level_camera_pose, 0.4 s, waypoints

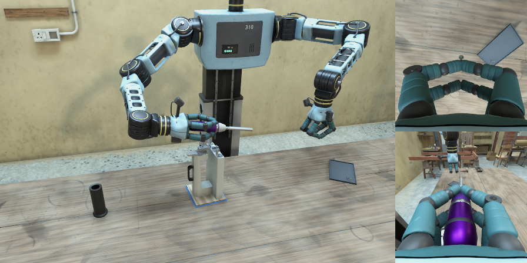R 44 419 835, 97 14 21, 22 0 -98, 0, tips 20 -7 130, 19 5 131, -19 8 129, -19 -9 129. L 437 535 975, 1 100 0, 94 -1 35, 0, tips 19 4 108, 19 -5 108, -19 -6 108, -19 5 108. Base. Camera 709, 0 46 89, 100 0 0
R511605459597514521522500402000t500500500i500500500m500500500r500500500 L609634494501600500594499535000t500500500i500500500m500500500r500500500 B500500500

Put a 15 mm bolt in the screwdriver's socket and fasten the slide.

R517611460598496521521500402000t499508496i500485492m500489495r500512495 L599627489500600500577500564000t500496497i500507495m500507495r500493495
